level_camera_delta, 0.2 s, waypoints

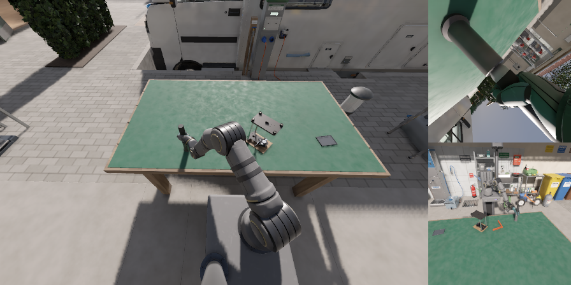R -174 663 560, 5 14 99, -99 14 3, 0, tips 30 54 86, 16 29 62, 4 27 61. Base. Head 1 55. Camera 799, 0 82 57, 100 0 0

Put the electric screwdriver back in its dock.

R500500499500500500500t498489510i501504515m500506506 B500500500
